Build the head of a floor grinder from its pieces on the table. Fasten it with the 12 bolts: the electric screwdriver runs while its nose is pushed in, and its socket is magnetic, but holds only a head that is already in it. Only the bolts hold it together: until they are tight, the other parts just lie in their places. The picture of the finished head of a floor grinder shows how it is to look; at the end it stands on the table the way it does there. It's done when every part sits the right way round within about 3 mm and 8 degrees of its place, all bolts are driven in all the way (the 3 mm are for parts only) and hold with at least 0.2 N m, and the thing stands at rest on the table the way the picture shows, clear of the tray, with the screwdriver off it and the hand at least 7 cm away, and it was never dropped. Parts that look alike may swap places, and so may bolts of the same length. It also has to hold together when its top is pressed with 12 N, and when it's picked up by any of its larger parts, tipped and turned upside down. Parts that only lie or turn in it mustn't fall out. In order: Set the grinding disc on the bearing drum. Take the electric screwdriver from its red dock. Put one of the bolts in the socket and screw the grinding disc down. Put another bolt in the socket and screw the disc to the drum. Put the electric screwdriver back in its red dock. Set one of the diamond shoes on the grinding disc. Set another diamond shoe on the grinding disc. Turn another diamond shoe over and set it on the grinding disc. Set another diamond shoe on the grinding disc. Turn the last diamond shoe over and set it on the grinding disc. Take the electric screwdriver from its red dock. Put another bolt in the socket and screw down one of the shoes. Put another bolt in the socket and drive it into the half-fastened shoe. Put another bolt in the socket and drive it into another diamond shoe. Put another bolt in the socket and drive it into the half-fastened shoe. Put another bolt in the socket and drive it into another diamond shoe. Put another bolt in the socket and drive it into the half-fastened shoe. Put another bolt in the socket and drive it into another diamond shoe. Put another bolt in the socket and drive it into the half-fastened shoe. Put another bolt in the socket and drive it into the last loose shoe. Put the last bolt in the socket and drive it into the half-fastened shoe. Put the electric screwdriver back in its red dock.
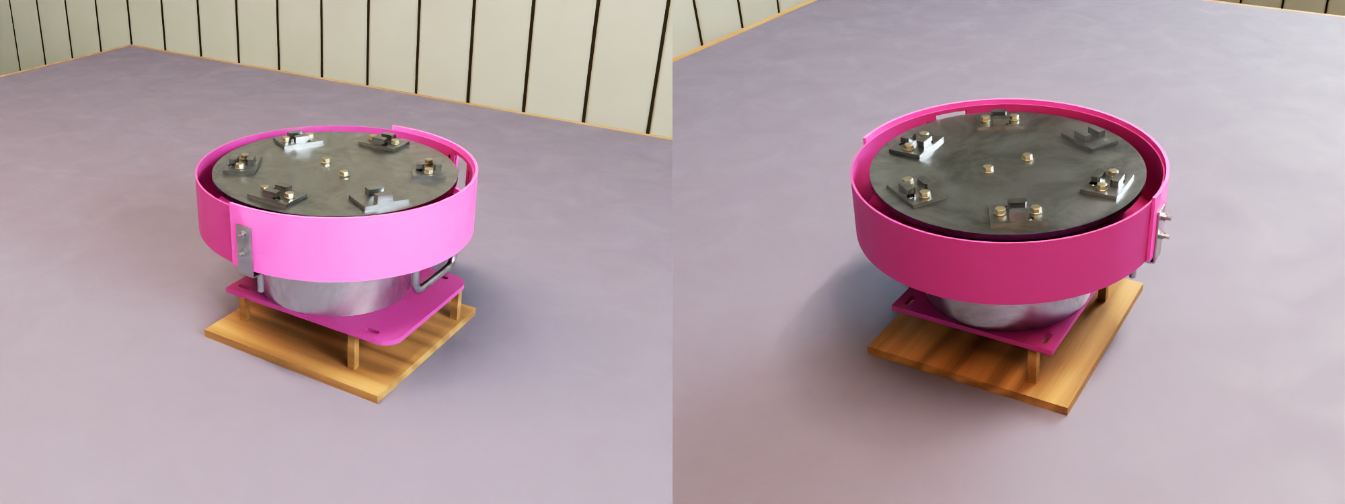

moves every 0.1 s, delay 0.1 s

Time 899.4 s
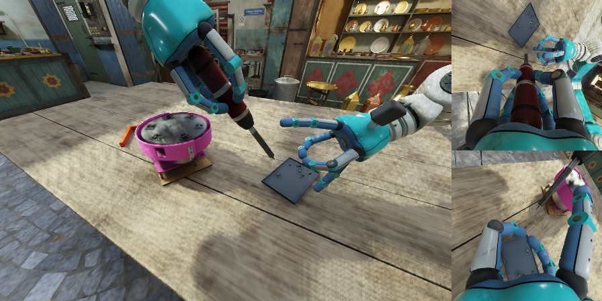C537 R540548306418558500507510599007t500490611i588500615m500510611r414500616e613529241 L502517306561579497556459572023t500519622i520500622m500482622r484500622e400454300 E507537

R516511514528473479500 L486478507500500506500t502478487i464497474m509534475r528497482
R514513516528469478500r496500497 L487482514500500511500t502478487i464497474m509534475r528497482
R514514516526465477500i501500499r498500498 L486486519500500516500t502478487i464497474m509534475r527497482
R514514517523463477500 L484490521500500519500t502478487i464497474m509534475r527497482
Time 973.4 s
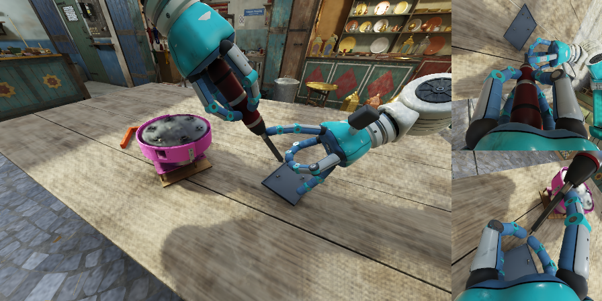C537 R533549305416554501512518598007t500490610i576500622m500510611r425500622e626504253 L509521307561580498560456567023t500518622i520500622m500482622r484500622e404478302 E507537

R523500506502499492500i512500493r487500493 L477489501t502477485i464498473m508534475r529498481
R522506513504497486500i514500492r484500490 L478482504500501501500t502477485i464498473m508534475r529498481
R518511519506495480500i513500491r489500492 L481478510500501505500t502477485i464498473m508534475r529498481
R515516524506493475500i509500493r492500494 L485478520501500511500t502477485i464498473m508534475r529498481
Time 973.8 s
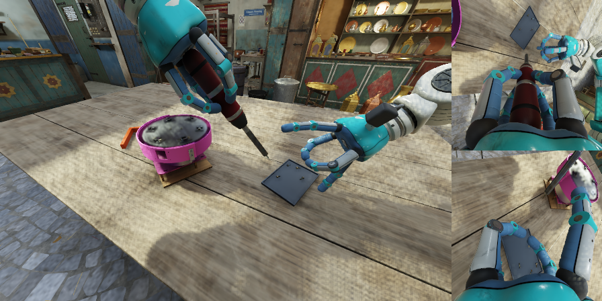C537 R543551309423563500511513598007t500490611i586500616m500510611r414500617e628499254 L500517309560580498560456567023t500518622i520500622m500482622r484500622e396475299 E507537

R513518527506492472500r494500495 L488481529501500516500t502477485i464498473m508534475r529498481
R514518527506492471500i502500498 L487487536500500520500t502477486i464498474m508534475r529498482
R514517526505491470500t500500501i504500497r498500498 L485491541500500523500t502477486i464498473m508534475r529498481
R513517526503491471500e462486533 L485491543501500524500t502477486i464498473m508534475r529498481
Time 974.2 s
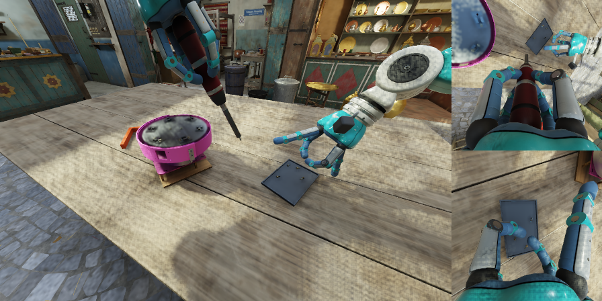C537 R550560320454589500503501600008t500489611i591500613m500510611r405500610e620491267 L493510321541591498569471566023t500518622i520500622m500482622r484500622e402465302 E507537

R511517525502491473500i504500497r498500498 L485491541501500523500t502477486i464498473m508534475r529498481
R510516520502492478500i503500497 L486495535501500520500t502477486i464498473m508534475r529498481
R508514513501495484500i503500497r497500497 L490498526501500515500t502477486i464498473m508534475r529498481
R505510507501497491500i502500498 L495499516501500509500t502477486i464498473m508534475r529498481
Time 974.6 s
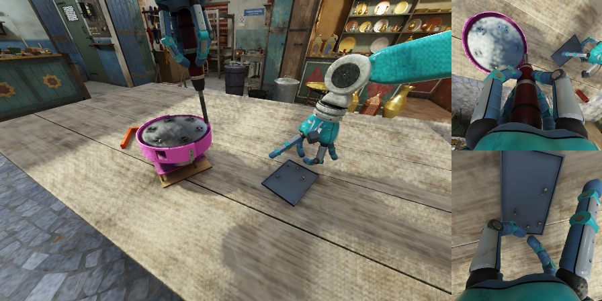C537 R557568331492600499489500599008t500489611i594500610m500510611r406500610e604488279 L486508339508600498575495566023t500518622i520500622m500482622r484500623e417457306 E507537

R502505503501499496500 L498499507501500505500t502477486i464498473m508534475r529498481
Rr497500497 Lt502477486i464498473m508534475r529498481
Lt502477486i464498473m508534475r529498481
Lt502477486i464498473m508534475r529498481
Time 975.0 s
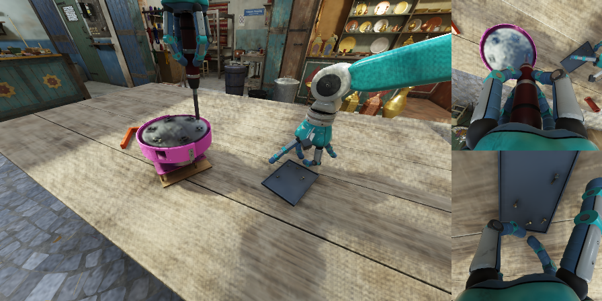C537 R558572333501600500487500599008t500489611i596500609m500510611r406500610e599489281 L484509343499600499575502566023t500518622i519500622m500482622r484500623e423457306 E507537

Lt502477486i464498473m508534475r529498481
Lt502477486i464498473m508534475r529498481
Lt502477486i464498473m508534475r529498481
Lt502477486i464498473m507534475r529498481
Lt502477486i464498473m507534475r529498481
Lt502477486i464498473m507534475r529498481
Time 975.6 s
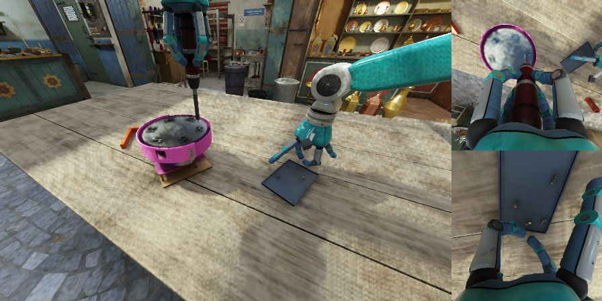C537 R558572333500600500487500599008t500489611i596500609m500510611r406500610e599489281 L484509343499600499575502566023t500518622i519500622m500482622r484500623e423457306 E507537

Lt502477486i464498473m507534475r529498481
Lt502477486i464498473m507534475r529498481
L500498500t502477486i464498473m507534475r529498481
L501500501t502477486i464498473m507534475r529498481
L503502501t502477486i464498473m507534475r529498481
